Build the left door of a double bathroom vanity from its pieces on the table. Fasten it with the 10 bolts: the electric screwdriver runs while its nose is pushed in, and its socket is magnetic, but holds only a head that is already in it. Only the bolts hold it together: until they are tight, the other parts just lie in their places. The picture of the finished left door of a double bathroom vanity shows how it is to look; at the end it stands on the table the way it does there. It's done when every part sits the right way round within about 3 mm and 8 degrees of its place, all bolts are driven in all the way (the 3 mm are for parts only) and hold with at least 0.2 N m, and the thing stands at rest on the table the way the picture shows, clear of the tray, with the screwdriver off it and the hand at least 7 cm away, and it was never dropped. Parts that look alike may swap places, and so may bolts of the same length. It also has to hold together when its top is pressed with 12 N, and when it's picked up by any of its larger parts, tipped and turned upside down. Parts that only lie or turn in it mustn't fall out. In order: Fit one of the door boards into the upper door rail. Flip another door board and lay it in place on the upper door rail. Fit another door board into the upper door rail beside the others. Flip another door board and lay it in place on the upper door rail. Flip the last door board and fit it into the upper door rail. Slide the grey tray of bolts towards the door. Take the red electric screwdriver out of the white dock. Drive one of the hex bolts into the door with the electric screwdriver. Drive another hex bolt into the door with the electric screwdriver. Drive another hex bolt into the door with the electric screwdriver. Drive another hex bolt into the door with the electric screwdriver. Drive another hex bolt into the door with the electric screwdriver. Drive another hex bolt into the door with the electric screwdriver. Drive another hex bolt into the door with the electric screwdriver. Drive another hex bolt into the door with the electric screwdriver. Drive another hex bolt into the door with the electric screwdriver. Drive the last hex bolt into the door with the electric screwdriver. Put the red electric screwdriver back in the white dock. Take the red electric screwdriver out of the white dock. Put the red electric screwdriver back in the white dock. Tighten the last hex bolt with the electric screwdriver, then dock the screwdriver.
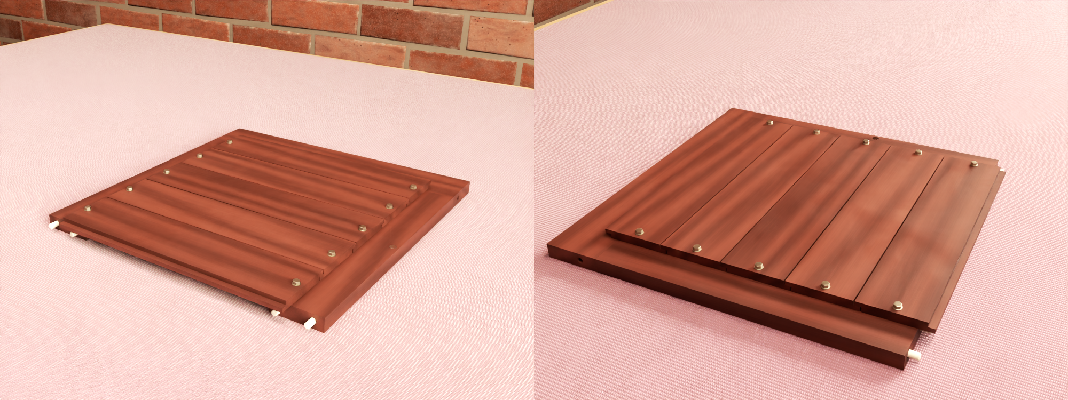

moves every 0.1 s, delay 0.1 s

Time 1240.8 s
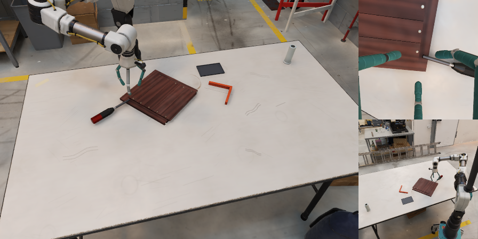C549 R439729507495600500414496449082t500453698i541524699m459524698e359635524

Ri505503500m495503500
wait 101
Rt500497501i502501501m498501501
Rt500486502i511506502m489507502
Rt500474502i523513502m477513502
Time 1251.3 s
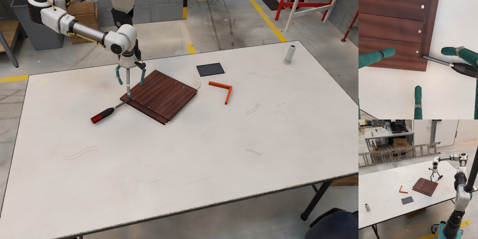C549 R439729507495600500414496449104t500441700i551529700m449529700e359635524

Rt500473500i528516499m472516499
Rt500476498i522513498m478512498
hold
hold
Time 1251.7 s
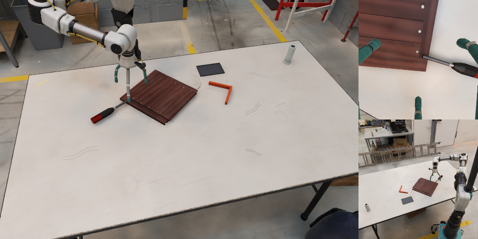C549 R439729507495600500414496449170t500410701i580546700m420546700e359635524

hold
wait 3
R497497499500503500500t500505500i495497500m505498500
R491493494499510499500
R483491489499520499500t500508500i493496500m507496500
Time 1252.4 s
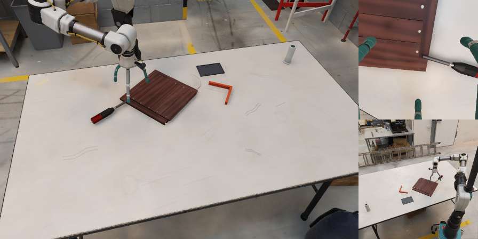C549 R439729507495600500413496450173t500407700i580546700m420546700e359635524

R477492484498528499500t500504501i498499501m503498501
R473495481498533499500t500514503i483490504m517490504
R472498479498535499500t500530504i462478504m538478504
R471499479499536498500t500530503i461478503m538478503e482492513
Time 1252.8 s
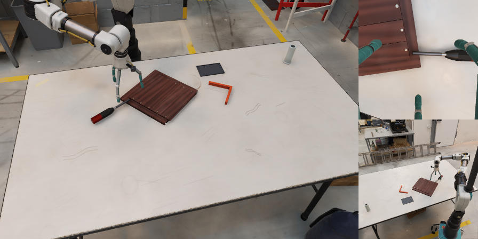C549 R432727501496600500403496478143t500420702i567539703m433538703e354632527

R470498479499536498500t500539497i453473493m547473493
R470498479499537498500t500530493i469482490m531482490
R470498479498537499500t500491496i521512496m479512496
R470499479499537499500t500498499i517509501m483510501
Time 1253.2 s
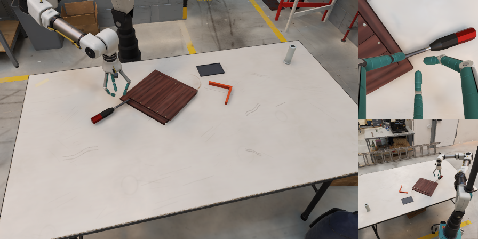C549 R423727494498600500402498518032t500466699i515509697m485508697e348629531

R471498479499536499500t500496501i516509502m484509502
R470500479499536499500i499499500m501499500e490497508
R471504480499536499500t500499500i501501500
R474511482499532499500t500501500i499500500m501500500
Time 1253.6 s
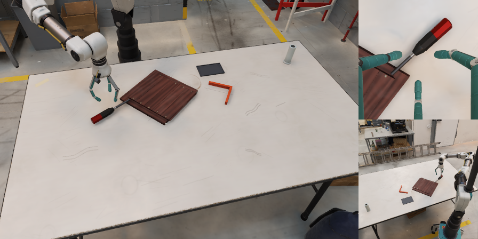C549 R414728487499600500417499556072t500457700i537521700m463521700e345626535

R481521488499524499500
R489523493500514499500
R495517498
R498508500
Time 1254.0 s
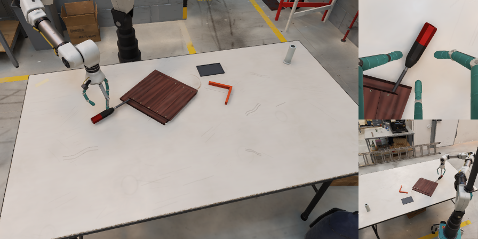C549 R408734483500600500434500575070t500458700i536521700m464521700e343626536

hold
hold
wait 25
R500499501
R500506501499500500500
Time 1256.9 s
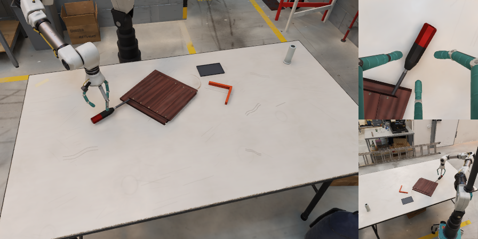C549 R408735483500600500435500576070t500458700i536521700m464521700e344626535

R500515501499500501500
R499523501499499501500
R500526500499499501500
R500524500e508511492
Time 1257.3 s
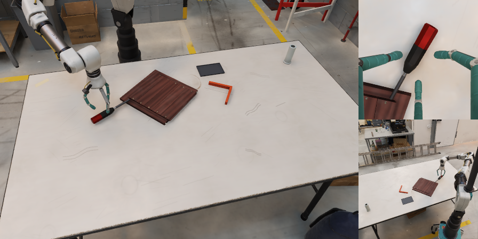C549 R407740483499600499435500576070t500458700i536521700m464521700e345627534

R500520501
R500516501
R500513502
R500510502
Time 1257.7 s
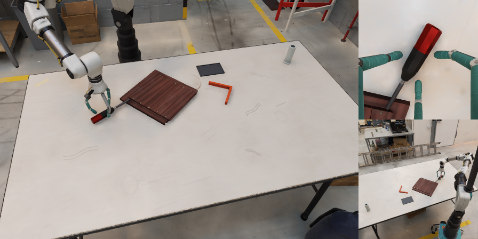C549 R407747483499600499434500575070t500458700i536521700m464521700e347630532

hold
hold
Rt500501500i499499500m501499500
Rt500505500i496497500m506496500
Rt500505500i495497500m509495500
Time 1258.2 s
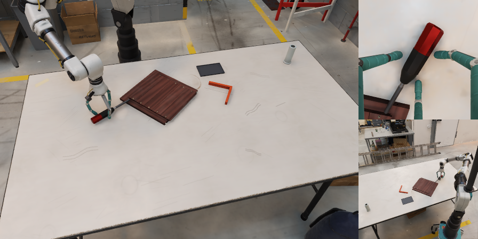C549 R407750483499600499434500575070t500459700i536521700m464521700e348630532

Rt500505500i495497500m504497500
Rt500505500i495497500m504498500
Rt500507498i492496498m508495498
Rt500520495i475486492m526485492
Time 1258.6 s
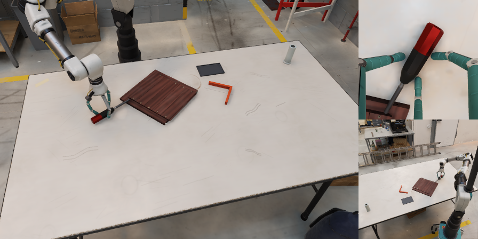C549 R407750483499600499434500575055t500465700i530517700m471517700e348630532

Rt500501500i500500501m499501500
Ri508504502m492504502
Rt500497502i512504503m487504503
Ri505502501m494502501
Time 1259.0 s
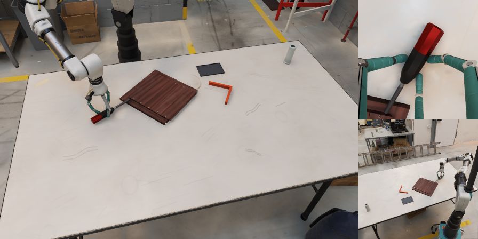C549 R407750483499600499434500575044t500469699i524514699m477515699e348630532

Ri501500500m499500500
Rt500502500i498499500m502499500
Rt500504499i496498499m503498499
Rt500511497i488493497m512493497
Rt500501500i499500500m502499500
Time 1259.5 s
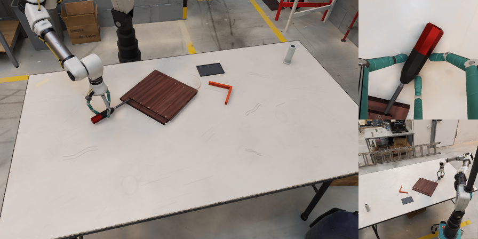C549 R407750483499600499434500575043t500472699i523514699m475514699e348630532

Rt500499500i502501501
Ri504502501m498500501
hold
Ri501500500
hold
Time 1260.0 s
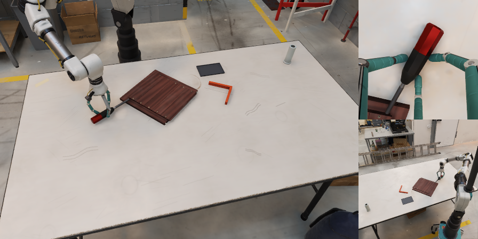C549 R407750483499600499434500575046t500470699i526515700m474515700e348630532

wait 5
Rt500502500i497499500m503498500
Rt500505500i496498500m505497500
Rt500500501i496498500m501500500
Rt500499500i496497500
Rt500506498i494496498m508495497
Rt500519495i480488493m523486493
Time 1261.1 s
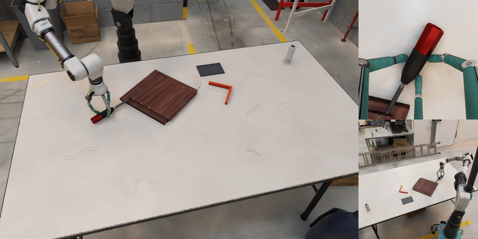C549 R407750483499600499434500575043t500470700i522513700m476515700e348630532

Rt500529491i468481486m534479486
Rt500533488i468478484m531478485
Rt500537487i477477488m520478489
Rt500534488i485477491m512478492
